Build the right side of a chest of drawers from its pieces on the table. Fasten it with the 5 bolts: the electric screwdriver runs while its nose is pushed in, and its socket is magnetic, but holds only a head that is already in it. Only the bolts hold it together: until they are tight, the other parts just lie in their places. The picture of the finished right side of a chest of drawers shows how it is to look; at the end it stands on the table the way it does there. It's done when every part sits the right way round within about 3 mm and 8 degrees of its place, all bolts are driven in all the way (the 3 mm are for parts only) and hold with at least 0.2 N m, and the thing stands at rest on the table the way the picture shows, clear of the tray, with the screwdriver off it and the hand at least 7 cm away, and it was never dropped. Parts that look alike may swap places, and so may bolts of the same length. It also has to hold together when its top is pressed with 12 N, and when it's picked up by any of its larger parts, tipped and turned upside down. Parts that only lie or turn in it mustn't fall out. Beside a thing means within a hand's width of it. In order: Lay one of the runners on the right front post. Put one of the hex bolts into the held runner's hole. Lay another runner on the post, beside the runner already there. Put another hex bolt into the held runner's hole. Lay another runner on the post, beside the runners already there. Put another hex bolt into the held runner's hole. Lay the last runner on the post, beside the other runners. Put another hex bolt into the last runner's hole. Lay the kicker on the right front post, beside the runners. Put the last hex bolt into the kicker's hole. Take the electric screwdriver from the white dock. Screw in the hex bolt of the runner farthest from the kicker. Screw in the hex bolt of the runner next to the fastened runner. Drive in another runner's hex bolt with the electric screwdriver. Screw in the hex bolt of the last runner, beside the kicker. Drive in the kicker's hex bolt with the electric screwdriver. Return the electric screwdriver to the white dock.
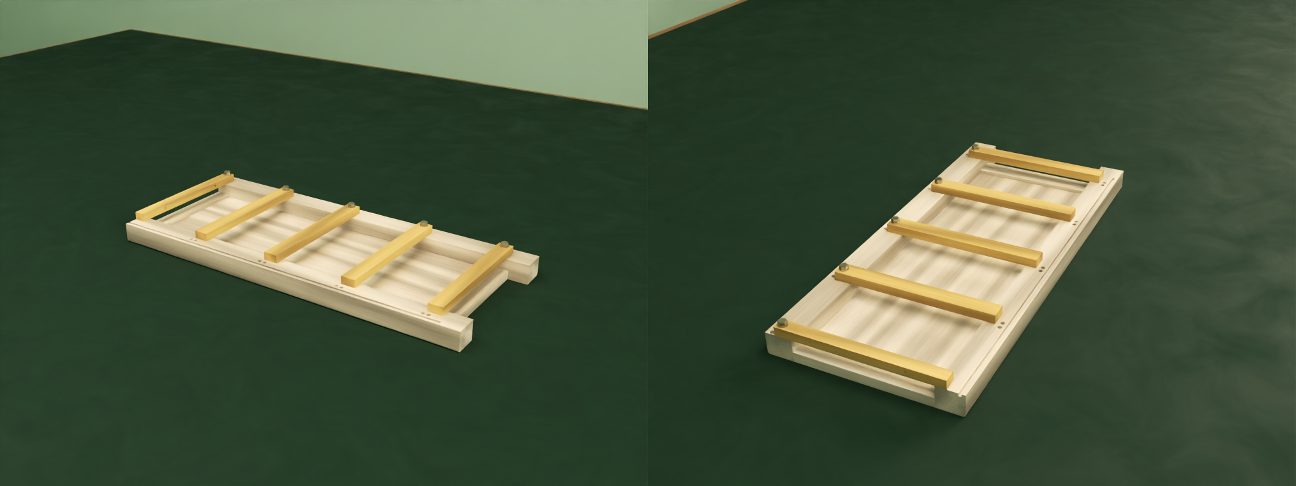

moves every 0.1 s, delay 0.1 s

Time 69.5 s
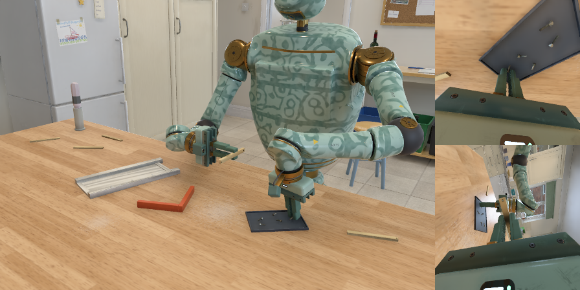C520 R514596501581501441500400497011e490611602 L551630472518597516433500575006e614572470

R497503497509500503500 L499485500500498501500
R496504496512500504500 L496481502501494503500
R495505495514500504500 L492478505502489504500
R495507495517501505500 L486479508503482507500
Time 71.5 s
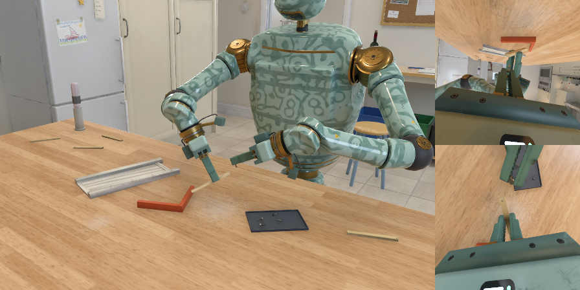C520 R499612490543588481508475403011e465576572 L510597491418543537456492411006e626585477

R501496501505503503500 L489503505510494503500
R501496501 L493505503505497502500
R502496500 L496505502502499501500
L498502501
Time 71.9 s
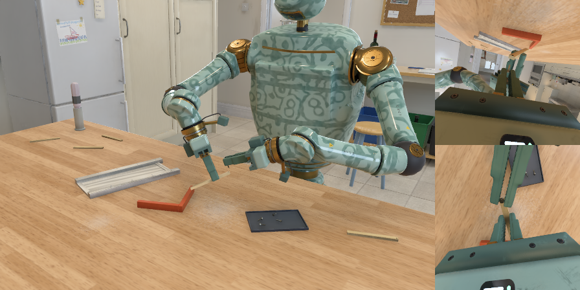C520 R499611490539591485505481402011e466572569 L505599492413535535463502407006e624591481

hold
L500500501
hold
R500499501
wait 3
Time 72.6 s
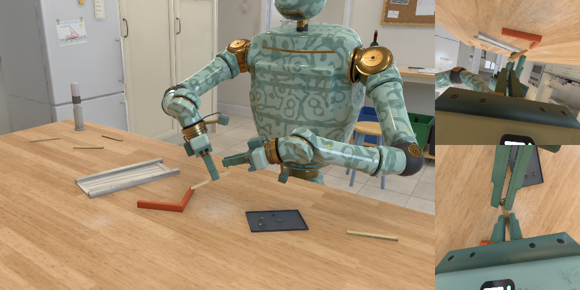C520 R500610490540591485505481402011e465572569 L505599492413535535463502407006e624591482

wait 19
L501501500
L502502500
L502502500
L502502500
L502503500
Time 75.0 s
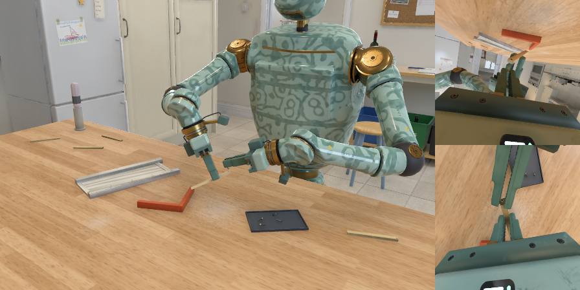C520 R500610490540591485505481402011e465572569 L505600492413535535463502407006e624592482

L501503499
L500502499
L499501499
L499501501
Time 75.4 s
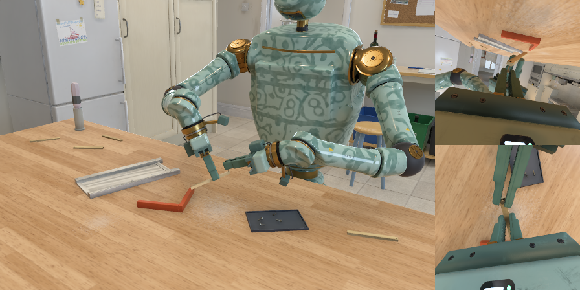C520 R500610490539591485505481402011e465572569 L506601492413535535463503407006e625592482

R501499500500500500500 L499501502
L501501503
L502500503
L502499501
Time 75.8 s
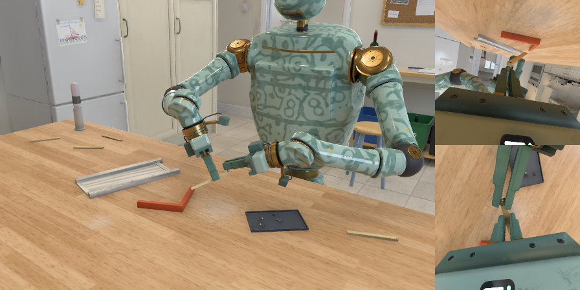C520 R500611490539591485505481402011e466572569 L505602492413535535463502407006e624592483

L502499500
L501499499
L500500498
L499500498
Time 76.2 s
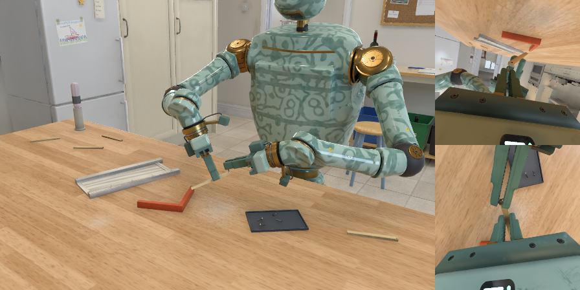C520 R500610490539591485505481402011e466572569 L506602492413535535463503407006e625592482

L499500500
hold
L500500502
L501500502
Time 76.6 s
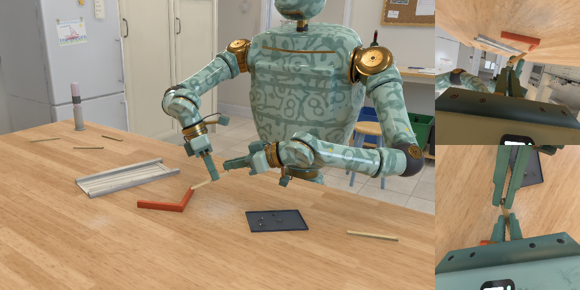C520 R500610490539591485505481402011e466572569 L506602492413535535463502407006e624592482

hold
L501499501
hold
L500500500
hold
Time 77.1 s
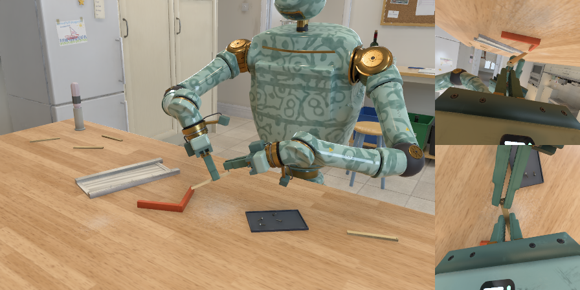C520 R500610490539591485505481402011e466572569 L506602492413535535463502407006e625592482

L499501501
hold
L501501501
hold
hold
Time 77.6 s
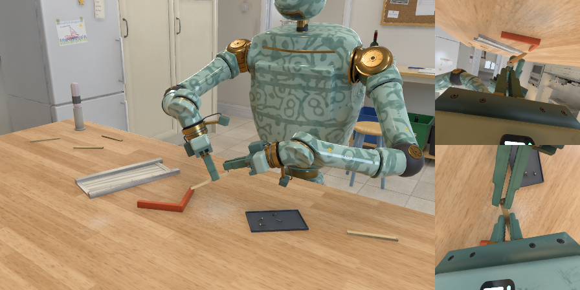C520 R500611490539591485505481402011e466572569 L506602492413535535463502407006e625592483

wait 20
L500499501
L499497501
L498496502
R500499501 L498496502
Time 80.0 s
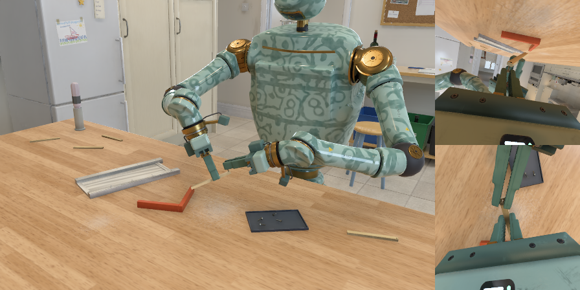C520 R500610490539591485505481402011e466572569 L505601492413535535463502407006e624592482

L499497501
L500498500
R500500500500499499500
hold
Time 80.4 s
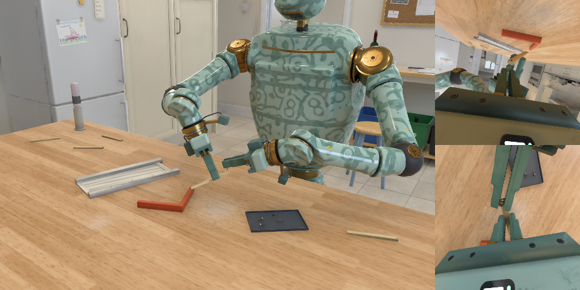C520 R500610490540591485505481402011e465572569 L505600493413535535463503407006e624592482

R500500500500500500500
hold
R501499501
hold
hold
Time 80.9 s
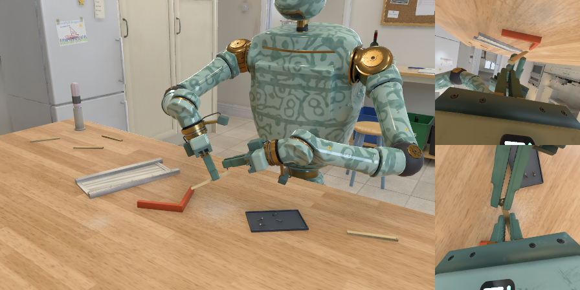C520 R500610490540590485505481402011e466572568 L505600492413535535463502407006e624592482

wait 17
L502500501
hold
L502500501
L502500501
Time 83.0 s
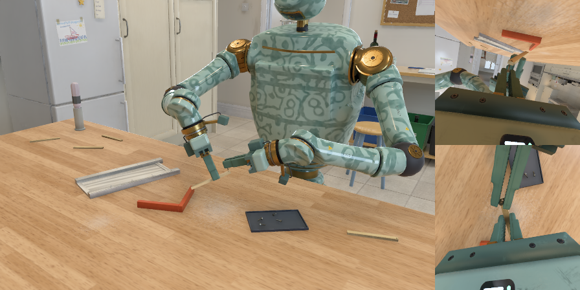C520 R500610490540590485505481402011e466572569 L505601493413535535463502407006e624592482

L502501501
L501501499
L500501498
L499500498
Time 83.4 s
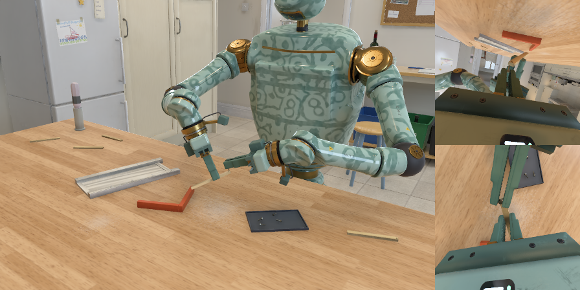C520 R500610490540590485505481402011e466572569 L506601492413535535463502407006e625592482

L499500498
L499500500
L499501502
L500501503
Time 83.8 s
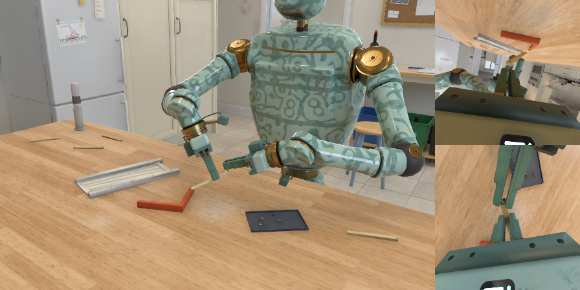C520 R500610490540590485505481402011e466572569 L505601492413535535463502407006e624592482

L502500503
L503499502
L503499500
L501499498
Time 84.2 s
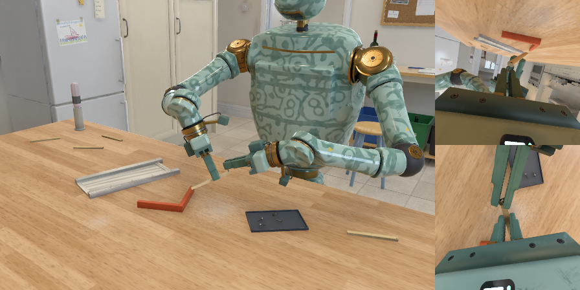C520 R500610490540590485506481402011e466572569 L506601493413535535463502407006e625592482

L500500498
L499500499
L499501500
L499500502
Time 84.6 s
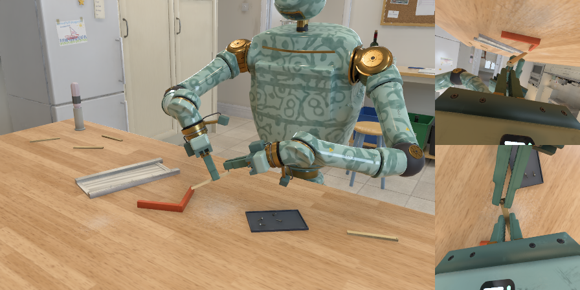C520 R500610490540590485505481402011e466572569 L506602492413535535463503407006e625592482

L500500502
L501499502
hold
L501499501
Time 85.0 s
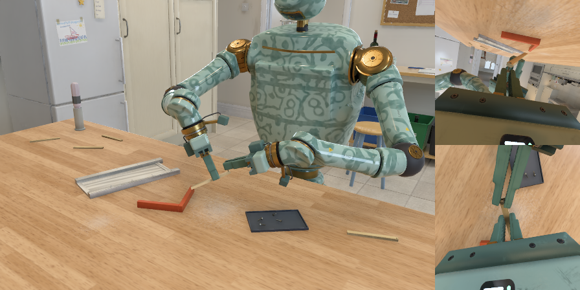C520 R500610490540590485506481402011e466572569 L506602492413535535464502407006e625592482

L501499500
L500500499
L499500499
L499500500
L499500501
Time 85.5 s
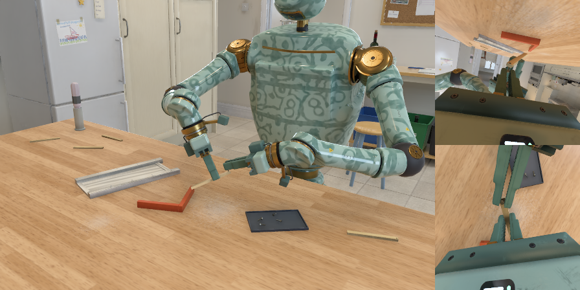C520 R500610490540590485505481402011e466572569 L506602492413535535463503407006e624592482

hold
L500499502
hold
L501500501
hold
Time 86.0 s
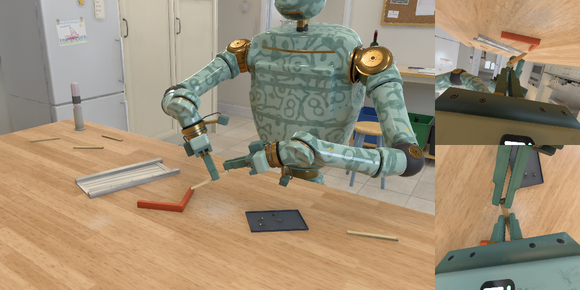C520 R500610490540590485506481402011e466572569 L506602492413535535463502407006e624592482

hold
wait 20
L500500500
L500501500
L501501500
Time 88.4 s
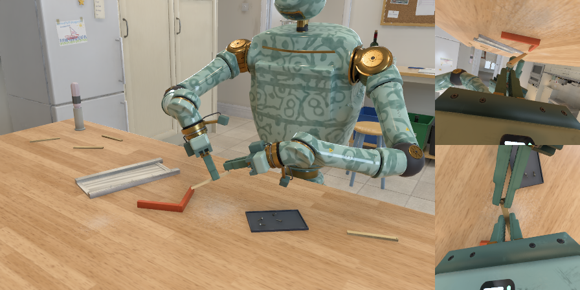C520 R500610490540590485506481402011e466572569 L506602492413535535463502407006e625592482

L501502500
L501502500
hold
L501501501
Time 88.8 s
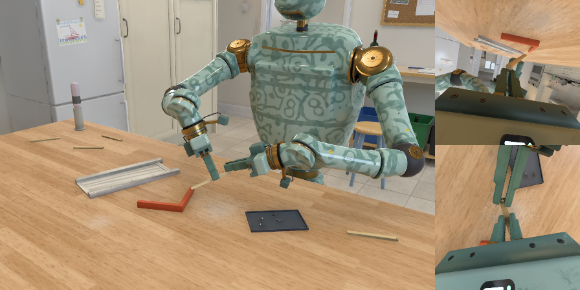C520 R500610490540590485506481402011e466572569 L506603492413535535463503407006e625593483

hold
hold
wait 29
L500499500500500500514
L500499500500500500507
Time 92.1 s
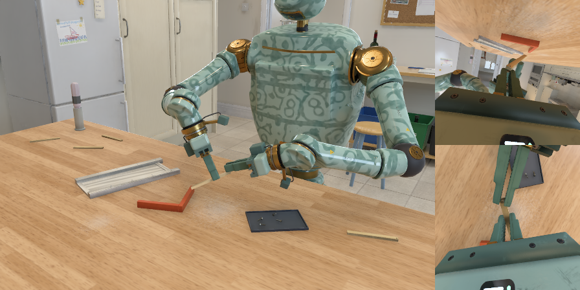C520 R500610490540590485506481402011e466572569 L506603492413535535463502407006e625593483

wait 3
L500499501
hold
L501499500
L502498500
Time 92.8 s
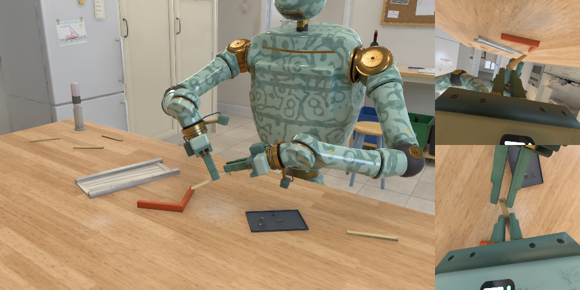C520 R500610490540590485505481402011e466572569 L506603492413535535463502407013e625593483

L505495499
L507492498
R498499503499498501500 L510489497
R495499507498495502500 L511488496
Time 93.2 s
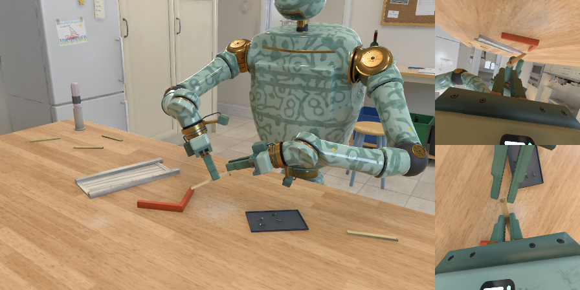C520 R500610490540590485505481402011e466572569 L508601491413535535464503407013e627592482

R492499512497490503500 L511488496
R488499518496485505500 L510489497
R484499525494480507500 L507491498
R479499531493475509500e488503524 L504494499
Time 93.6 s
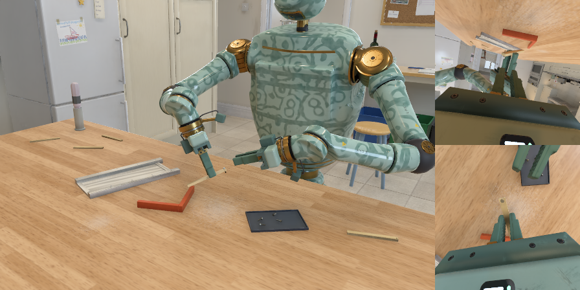C520 R496610495538592486521477405011e463572573 L513596489413535535464502407013e631589480

R477499534493472509500 L502497499
R477500536493470510500
R476501536494470510500
R475502536495470509500
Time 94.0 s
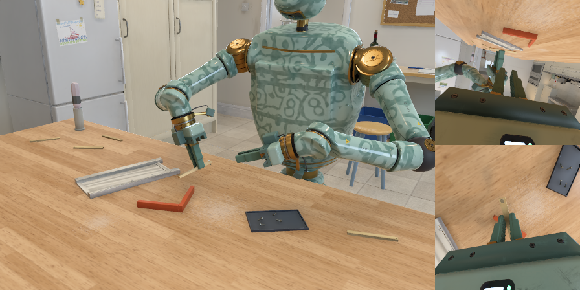C520 R486610509529595489561472425011e457573585 L514595489413535535463502407013e632588480

R474504536496469509500e492503530
R474505536496468509500
R474505536497468508500
R474505536497468508500
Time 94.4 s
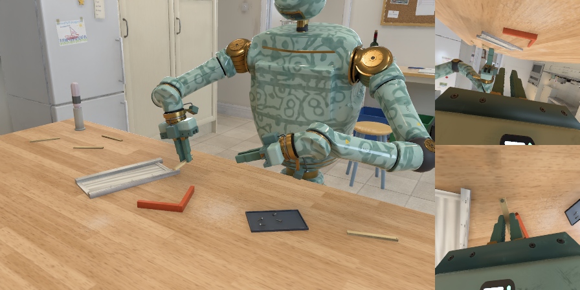C520 R475612525520598493591479464011e453574599 L514595489413535535463503407013e632588480

R474506536498469508500
R473507537499469508500e501502533
R476508536499469508500
R478510535500470507500
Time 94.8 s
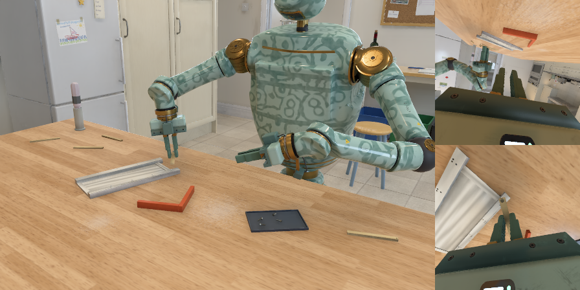C520 R463614541511599496599489512011e452574614 L514595489413535535463502407013e632588480

R480511530501473506500
R483511524501478505500
R488511518500484504500
R492509512500490503500
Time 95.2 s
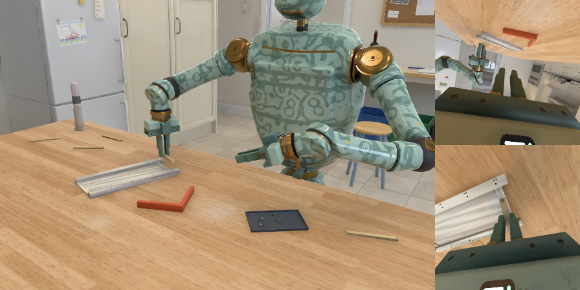C520 R454619555503600499586498551011e454574627 L514595489413535535463503407013e632588480

R496506506500495502500e504505504
R499505502500498500500
hold
hold
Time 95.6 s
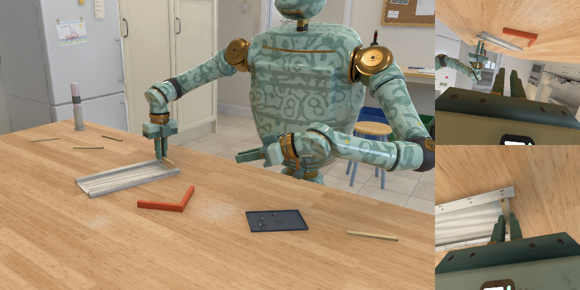C520 R452623558501600500580500560011e455576630 L514595489413535535463502407013e632588480

hold
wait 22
R499500501
R499501501501500501500
R499503502
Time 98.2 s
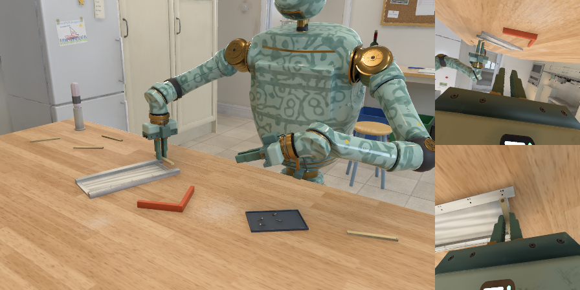C520 R452623558501600499580500560011e455576630 L514595489413535535463502407013e632588480

R499505503501499501500
R499505503
R499505501501500501500
R500503500
